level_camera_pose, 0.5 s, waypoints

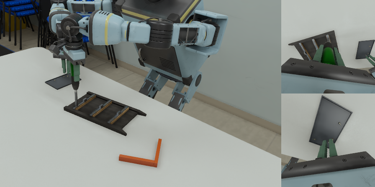R -318 658 1318, 0 100 0, -100 0 4, 9. L -218 537 1032, 0 100 0, -53 0 85, 31. Base. Camera 1461, 4 50 87, 100 -8 0
R420665579500600500400500504009 L446634508500600500447500585031 B500500500

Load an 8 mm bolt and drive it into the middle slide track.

R420668580500600500400500504009 L445635508500600500447500585000
